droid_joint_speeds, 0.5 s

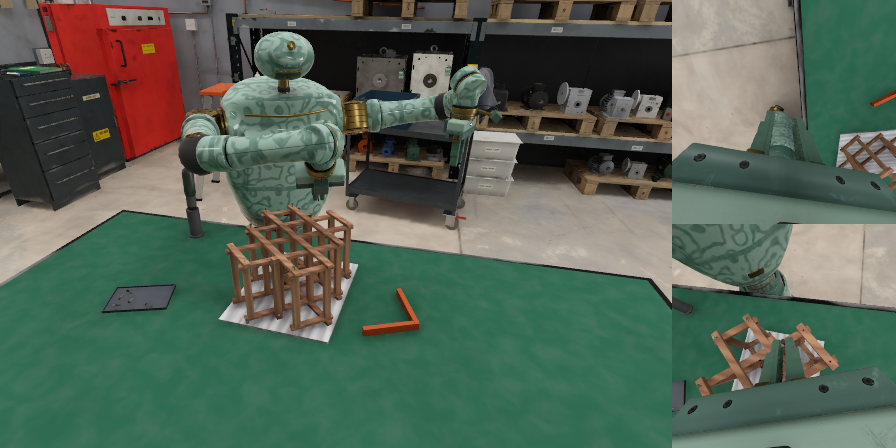R joints 106 11 -81 70 -105 136 30, 469 -12 239, -57 17 -80, 24 97 4, 6. L joints 124 76 -86 106 159 -145 125, 441 419 274, 0 0 -100, 56 -83 0, 26. Torso joints 218. Base. Camera 1311 -309 628, -82 33 -47, 37 93 2

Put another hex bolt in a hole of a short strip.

[-0.12, -0.25, -0.05, -0.29, 0.08, 0.03, -0.02, 1.00, 0.00, 0.00, 0.00, 0.00, 0.00, 0.00, 0.00, 0.76, 0.000, 0.000, 0.000, 0.000]
